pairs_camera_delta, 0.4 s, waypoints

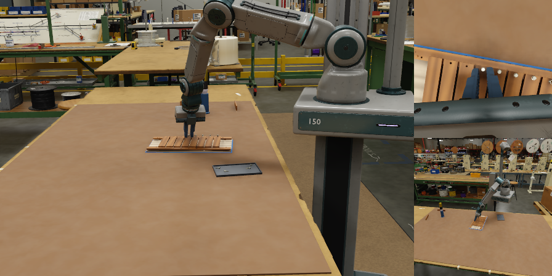R -71 -17 1866, -7 78 62, 98 -5 18, 12. Base. Camera 547, -2 -96 -28

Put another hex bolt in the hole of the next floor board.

position x=+2 y=-9 z=-7 rotation rx=-1.3 ry=-0.6 rz=-1.3 | base forward=+0 left=+0 turn_left=+0.0
